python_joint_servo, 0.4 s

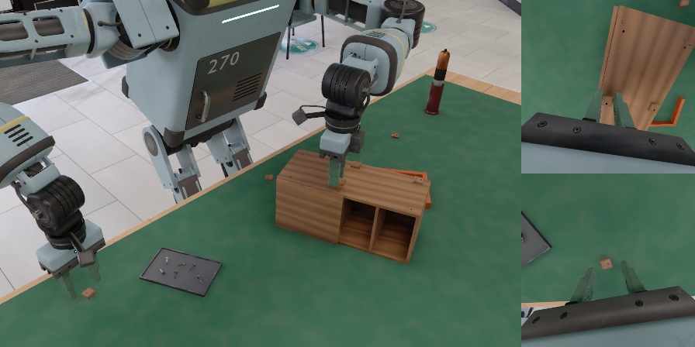R joints 53 103 -79 116 78 -44 10, 235 -539 33, 0 0 -100, 17 -98 0, 46. L joints 108 3 -94 83 87 -85 -80, 466 -55 170, 0 0 -100, -35 94 0, 20. Torso joints 449. Base. Camera 945 -726 752, -59 56 -58, 69 72 -1
right.servo_j([0.923, 1.798, -1.373, 2.030, 1.363, -0.760, 0.171])
right.gripper.move(0.046)
left.servo_j([1.887, 0.059, -1.638, 1.452, 1.518, -1.491, -1.391])
left.gripper.move(0.020)
torso.move(0.449)
base.move(0.000, 0.000, 0.000)

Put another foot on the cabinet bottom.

left.servo_j([1.867, 0.061, -1.648, 1.435, 1.501, -1.476, -1.399])
left.gripper.move(0.010)
